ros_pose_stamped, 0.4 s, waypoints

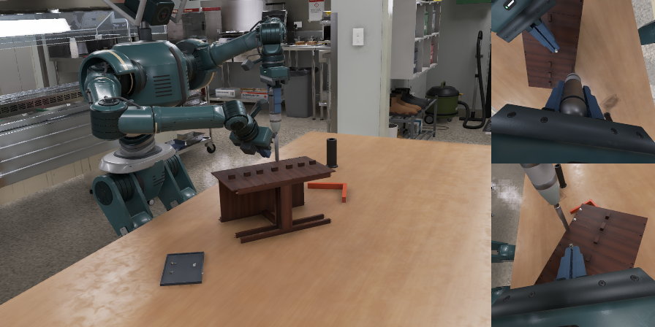R 490 -75 207, 0 74 -67, 100 -2 -2, 2. L 480 11 320, 1 0 -100, -72 70 -1, 34. Base. Camera 1140 -1267 595, -49 82 -29, 86 50 -5
right_pose: {position: {x: 0.4897, y: -0.0755, z: 0.2070}, orientation: {x: -0.654, y: -0.638, z: -0.284, w: 0.291}}
right_gripper: {position: 0.0019}
left_pose: {position: {x: 0.4798, y: 0.0114, z: 0.3196}, orientation: {x: -0.390, y: 0.921, z: -0.003, w: 0.006}}
left_gripper: {position: 0.0338}
base: {forward: 0.0000, left: 0.0000, turn_left: 0.000}

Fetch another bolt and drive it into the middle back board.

right_pose: {position: {x: 0.4963, y: -0.0368, z: 0.1822}, orientation: {x: -0.630, y: -0.625, z: -0.326, w: 0.327}}
right_gripper: {position: 0.0000}
left_pose: {position: {x: 0.4788, y: 0.0115, z: 0.3146}, orientation: {x: -0.390, y: 0.921, z: -0.002, w: 0.003}}
left_gripper: {position: 0.0000}
base: {forward: 0.0000, left: 0.0002, turn_left: 0.000}
